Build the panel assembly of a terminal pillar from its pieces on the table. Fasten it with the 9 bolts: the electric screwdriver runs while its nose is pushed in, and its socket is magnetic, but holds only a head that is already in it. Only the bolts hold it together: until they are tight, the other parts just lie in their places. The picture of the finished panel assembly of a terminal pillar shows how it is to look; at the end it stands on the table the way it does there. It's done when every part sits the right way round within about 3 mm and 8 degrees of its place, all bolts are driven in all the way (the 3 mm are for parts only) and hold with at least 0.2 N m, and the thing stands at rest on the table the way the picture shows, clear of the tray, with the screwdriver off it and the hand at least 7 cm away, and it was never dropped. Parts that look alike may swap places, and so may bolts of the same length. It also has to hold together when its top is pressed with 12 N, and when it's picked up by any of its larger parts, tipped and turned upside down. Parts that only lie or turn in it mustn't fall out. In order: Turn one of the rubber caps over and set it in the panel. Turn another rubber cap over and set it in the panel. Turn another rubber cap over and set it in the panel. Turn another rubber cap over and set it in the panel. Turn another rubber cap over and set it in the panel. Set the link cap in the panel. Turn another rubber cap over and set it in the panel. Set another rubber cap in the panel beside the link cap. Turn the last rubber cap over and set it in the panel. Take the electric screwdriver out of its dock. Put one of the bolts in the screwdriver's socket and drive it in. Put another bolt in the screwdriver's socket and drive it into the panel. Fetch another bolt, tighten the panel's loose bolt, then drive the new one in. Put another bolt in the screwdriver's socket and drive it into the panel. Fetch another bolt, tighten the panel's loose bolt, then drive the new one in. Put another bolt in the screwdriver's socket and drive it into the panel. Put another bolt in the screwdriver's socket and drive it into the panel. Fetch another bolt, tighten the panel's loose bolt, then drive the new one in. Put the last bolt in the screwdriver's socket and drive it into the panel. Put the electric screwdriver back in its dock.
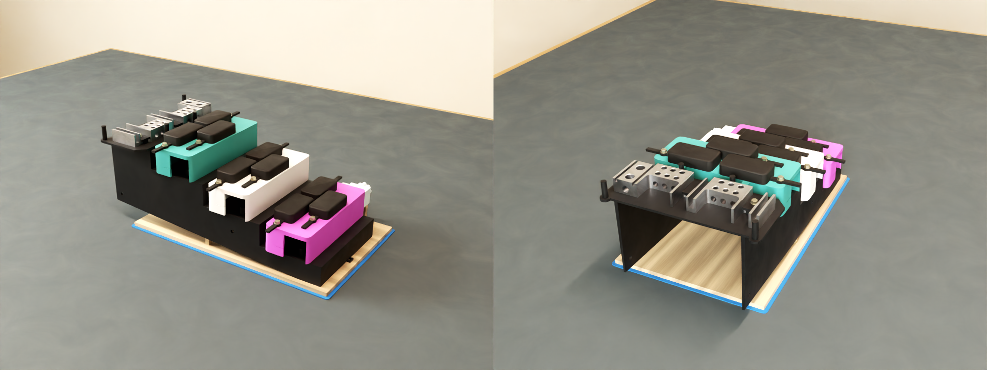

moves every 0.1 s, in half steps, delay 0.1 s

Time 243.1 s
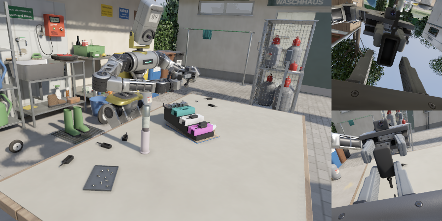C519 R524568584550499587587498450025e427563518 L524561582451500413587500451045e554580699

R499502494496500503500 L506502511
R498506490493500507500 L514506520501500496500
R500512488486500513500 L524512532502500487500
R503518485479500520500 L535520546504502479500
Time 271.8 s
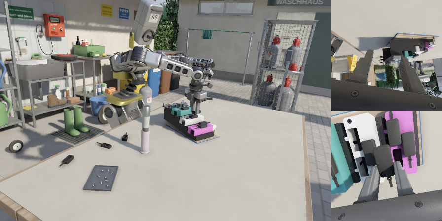C519 R546604540506599512561506421024e473532531 L569590667463568436568472432045e533555746

R500540490489504506500 L546536587520512476500
R500528500 L546536585520512478500
R501516504498500500500 L546534585523512480500
L546532585523512480500
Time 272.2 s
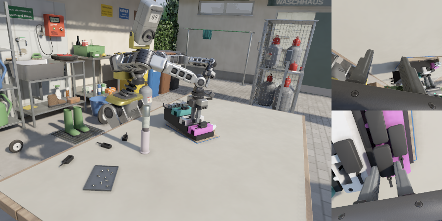C519 R547613536500600501558501419024e478535534 L580598687471582450556472422045e531554747

L546530583522514478500
L544532585523514480500
L546534587523514480500
L546534587523514482500
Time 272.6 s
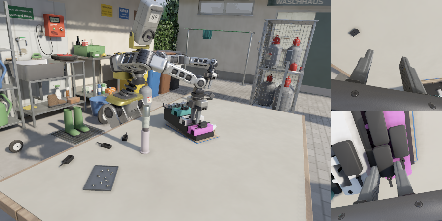C519 R547614537500600501558500419024e478536534 L589605706481593468544479413045e532554747

L546534587523514482500
L549534589523514482500
L546534583523514484500
L542536574522512486500
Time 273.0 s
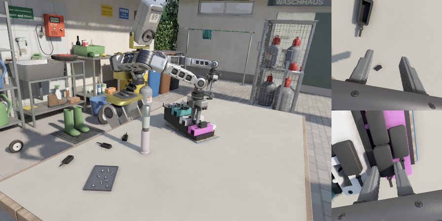C519 R547614537500600501558500419024e478536534 L600612726491599486532489406045e533556745

L535538559518510489500
L526538540513508492500
L516532521507504493500
L508522509503502495500
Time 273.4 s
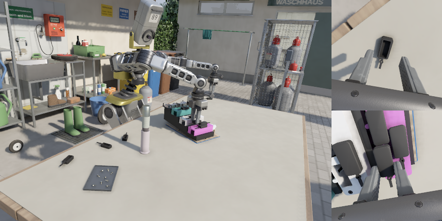C519 R547614537500600501558500419024e478536534 L607620739498600499524500403045e536560743

L502512502
hold
hold
L500500500
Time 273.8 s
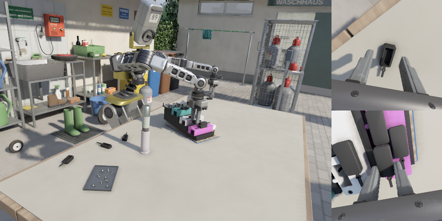C519 R547614537500600501558500419024e478536534 L608624740500600501523501403045e536561742

hold
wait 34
R497502496503500504500 L500504498
R495508495504498509500 L499512496
R493512493504498513500 L499524494
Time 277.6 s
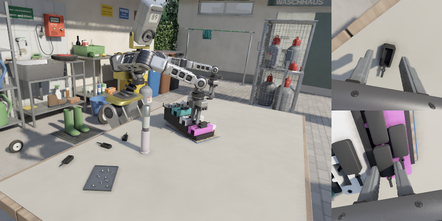C519 R546614536498600502558503419024e478536534 L608624740500600501523501403045e536561743

R493512495507498515500 L499534492
R493510497504498513500 L499534494
R498508498 L500526498
R500506500 L500520500498502500500
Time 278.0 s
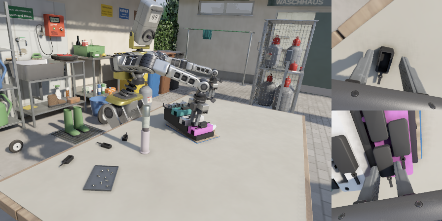C519 R545616535488599505559511420024e482540537 L607631739500600501523501403045e536563742

R502506502 L500516500
R505504503 L500512500500500500500
R507502505 L500508500
R509502506502500498500 L502506500
